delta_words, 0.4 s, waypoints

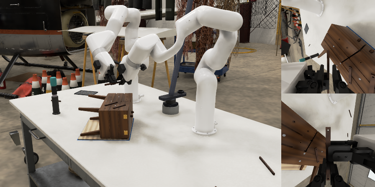R -150 370 1560, 41 71 -58, 41 -71 -57, 8. L -101 368 1554, -41 71 57, 42 71 -57, 20. Camera 635, 0 27 96, 100 2 0

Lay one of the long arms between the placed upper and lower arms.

R down 2 near 3 tipaway 2 tipleft 1 close 8 L right 27 up 21 near 49 tipaway 2 ccw 7 tipright 6
